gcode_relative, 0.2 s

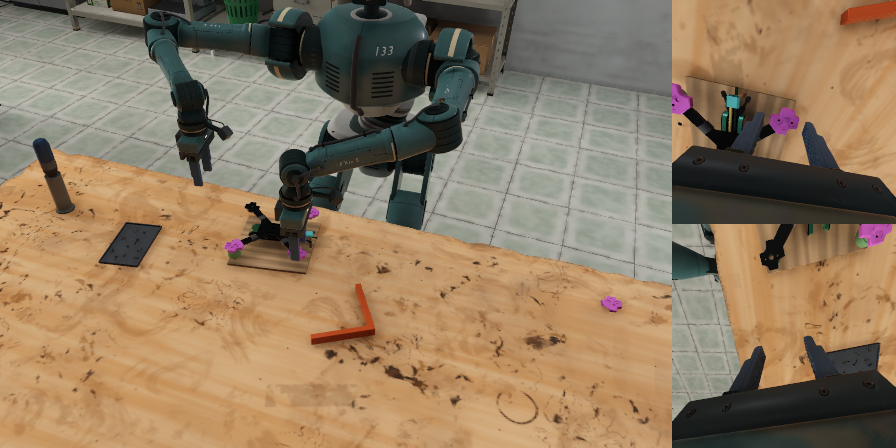R 398 -307 129, 0 0 -100, 98 18 0, 55. L 504 -12 70, 0 -1 -100, 98 18 0, 54. Base. Camera 1360 383 905, -73 -26 -63, -34 94 0

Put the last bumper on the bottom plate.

T2 G91 G1 X1.0 Y0.1 Z18.1
